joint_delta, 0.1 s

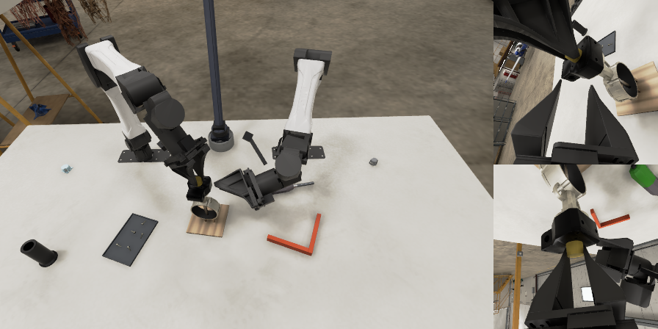R joints 43 3 90 48 83 -8, 344 -18 202, 38 51 -77, -80 60 0, 21. L joints 17 -3 135 -15 36 91, 351 42 188, 27 -93 -27, -45 12 -88, 39. Camera 752 130 717, -66 -3 -75, 0 100 -3

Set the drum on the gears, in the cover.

R500500500500500500519
